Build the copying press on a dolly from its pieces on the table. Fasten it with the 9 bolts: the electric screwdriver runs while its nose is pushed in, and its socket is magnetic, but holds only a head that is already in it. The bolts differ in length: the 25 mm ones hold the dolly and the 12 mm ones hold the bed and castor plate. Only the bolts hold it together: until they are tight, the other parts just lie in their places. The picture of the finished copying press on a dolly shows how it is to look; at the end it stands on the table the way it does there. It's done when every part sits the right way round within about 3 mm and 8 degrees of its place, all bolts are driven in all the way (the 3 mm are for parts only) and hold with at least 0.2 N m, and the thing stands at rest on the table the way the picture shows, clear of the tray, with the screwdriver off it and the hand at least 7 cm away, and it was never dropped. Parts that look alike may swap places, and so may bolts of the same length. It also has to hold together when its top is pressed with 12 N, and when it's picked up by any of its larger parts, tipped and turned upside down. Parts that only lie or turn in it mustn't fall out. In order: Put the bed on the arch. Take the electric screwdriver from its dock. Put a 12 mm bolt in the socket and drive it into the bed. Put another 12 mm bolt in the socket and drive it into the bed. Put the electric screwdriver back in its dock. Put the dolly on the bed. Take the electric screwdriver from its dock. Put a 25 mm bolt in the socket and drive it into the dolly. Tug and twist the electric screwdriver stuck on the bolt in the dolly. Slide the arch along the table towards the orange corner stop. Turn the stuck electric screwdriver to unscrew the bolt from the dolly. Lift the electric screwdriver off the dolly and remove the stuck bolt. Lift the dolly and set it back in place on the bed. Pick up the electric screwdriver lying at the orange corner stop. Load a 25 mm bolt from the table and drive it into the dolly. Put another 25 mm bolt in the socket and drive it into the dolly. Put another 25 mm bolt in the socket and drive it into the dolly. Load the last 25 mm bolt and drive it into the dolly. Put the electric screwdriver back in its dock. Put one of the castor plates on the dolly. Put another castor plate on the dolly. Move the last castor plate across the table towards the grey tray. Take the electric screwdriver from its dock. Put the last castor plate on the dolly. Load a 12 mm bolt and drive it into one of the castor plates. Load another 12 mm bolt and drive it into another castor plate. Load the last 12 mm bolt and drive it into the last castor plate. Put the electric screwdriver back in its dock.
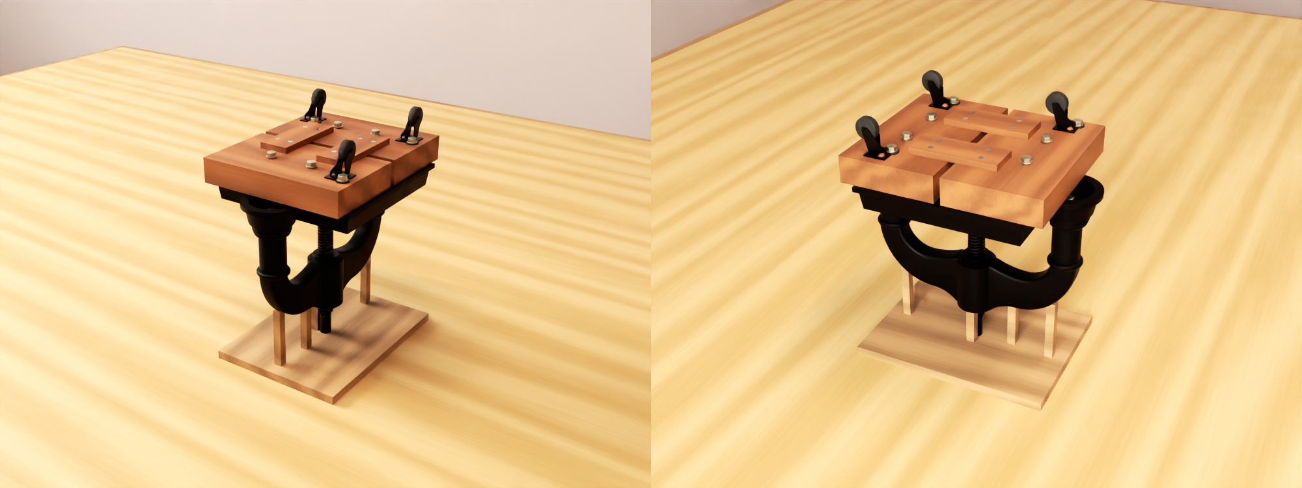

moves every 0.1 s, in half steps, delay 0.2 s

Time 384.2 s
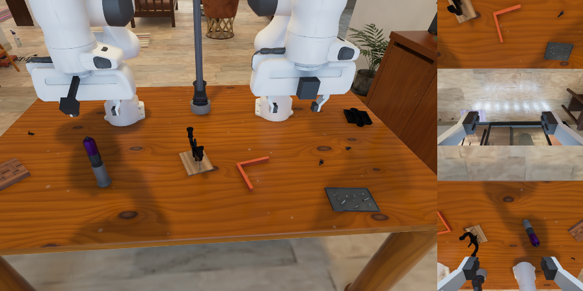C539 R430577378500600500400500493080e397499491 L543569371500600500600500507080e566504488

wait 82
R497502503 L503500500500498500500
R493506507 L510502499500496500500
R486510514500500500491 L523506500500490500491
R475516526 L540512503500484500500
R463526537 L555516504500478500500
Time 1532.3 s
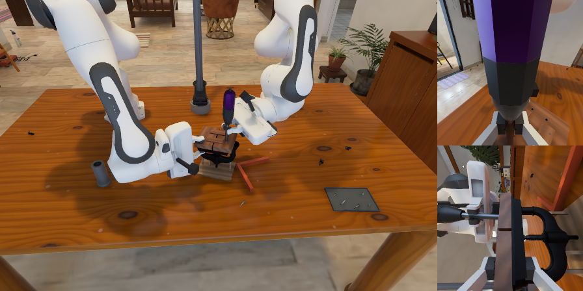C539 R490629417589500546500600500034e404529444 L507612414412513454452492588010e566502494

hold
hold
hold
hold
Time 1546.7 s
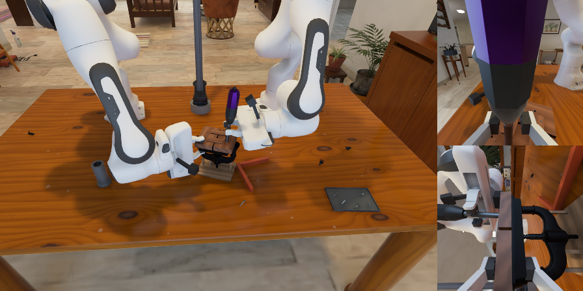C539 R490629416589500546500600500033e404529444 L507612416400502499499501600026e571509478

L501500504494556500500
L501500504494556500500e494536452
L504500504494554500500
L503502506494552500500
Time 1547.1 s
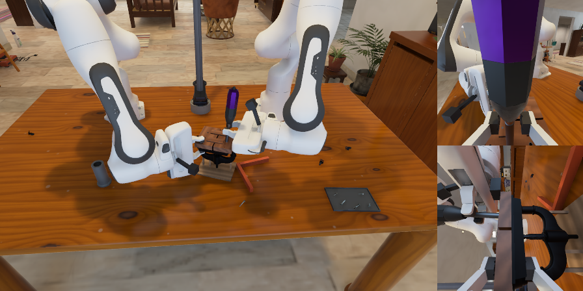C539 R490629416589500546500600500034e404529444 L507612417408503539539505592026e572516468

L504502504494552500500
L501502504494554500500
L501500504494554500500
L501500504494550500500
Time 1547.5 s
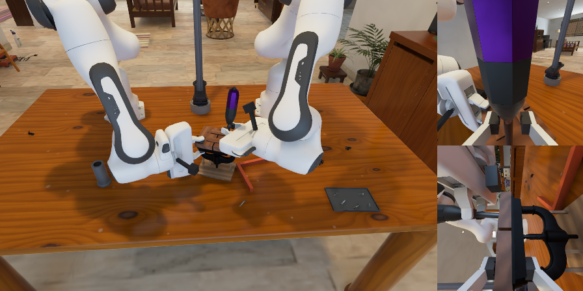C539 R490629416589500546500600500033e404529444 L509612418430506571571508570026e569524459

L503500503496540499500
L501500501497530500500
hold
L499500501501504501474
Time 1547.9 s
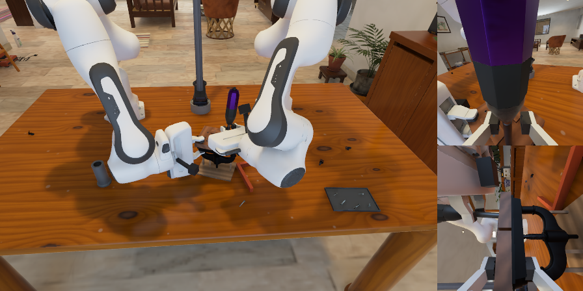C539 R490629416589500546500600500034e404529444 L509612418452509587588510547026e566530454

hold
hold
hold
L504500499499498499500
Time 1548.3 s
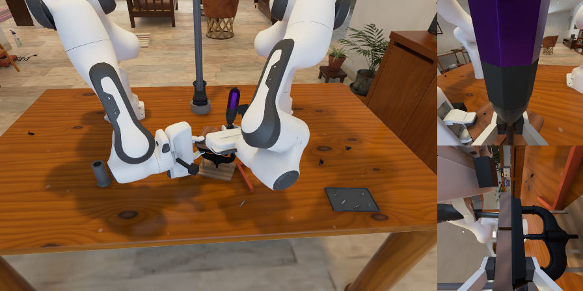C539 R490629416589500546500600500033e404529444 L509612418455509589589510544011e565532453

L501500499499492499500
L501500499499484499500
L500500497500472500500
L500500497500466500500
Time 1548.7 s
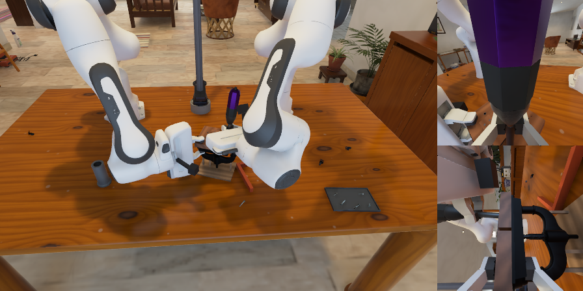C539 R490629416589500546500600500034e404529444 L508612419452509587588510547011e566531453

L500500497499464499500
L500500497499464499500
L500500497499464499500
L501500496499464499500
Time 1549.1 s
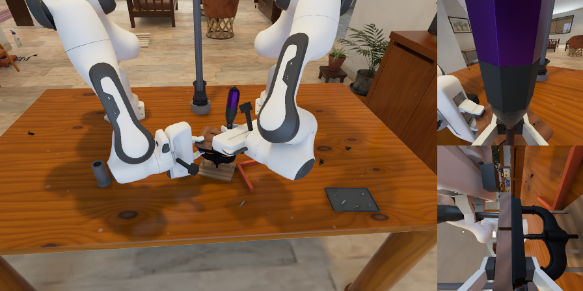C539 R490629416589500546500600500033e404529444 L507612418430508571571510569011e569524460

L501500496499464499500
L503500497499464499500
L503500497500462497500
L503500497499464496500
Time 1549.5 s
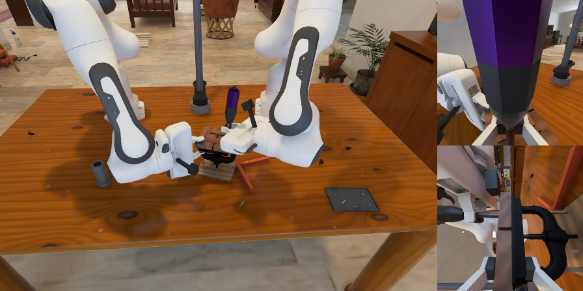C539 R490629416589500546500600500034e404529444 L507612418414507550550510586011e571517466

L503500497500464497500
L503500497500464497500
L504498499500466497500
L503498497500464497500
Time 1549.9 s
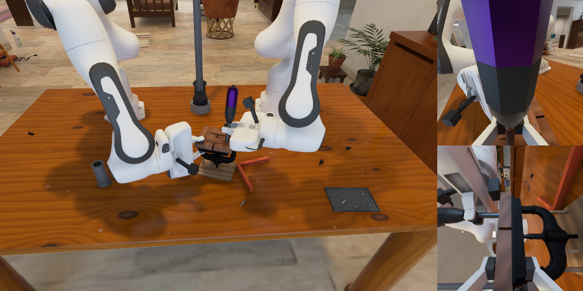C539 R490629416589500546500600500034e404529444 L506612417404508528529510595011e571513472

L503500497500464497500
L504500499503464497500
L501500499501464499500
L500500500500464497500
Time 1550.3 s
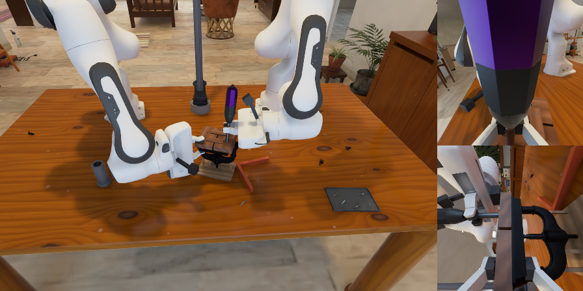C539 R490629416589500546500600500034e404529444 L506612417400508502503510599010e570508479

L501500499501462499500
L503500500501464499500
L503500500501464499500
L503500500501466499500
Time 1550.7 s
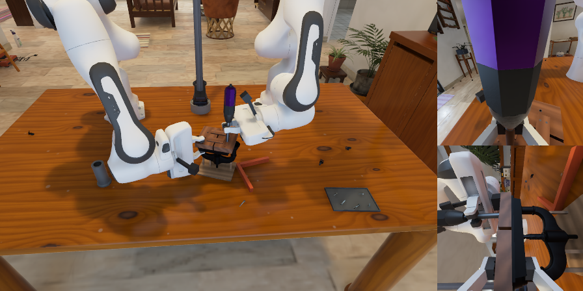C539 R490629416589500546500600500034e404529444 L506612416403508476476510597011e568505486

L504500501503474497500
L503500500501480499500
hold
hold
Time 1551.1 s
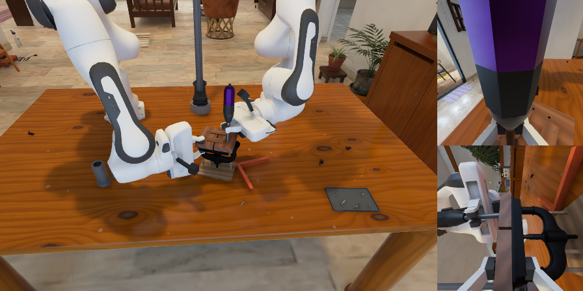C539 R490629416589500546500600500034e404529444 L506612415411508455456510589011e566502492

hold
hold
hold
hold
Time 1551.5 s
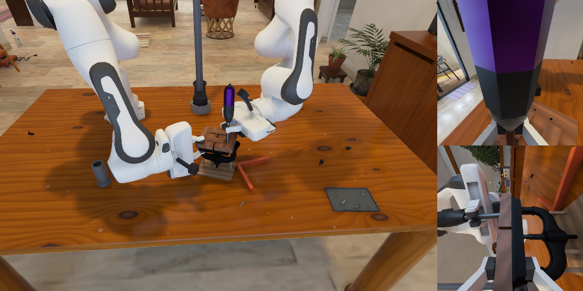C539 R490629416589500546500600500034e404529444 L506612415412508452453510588010e566502493

hold
hold
hold
hold
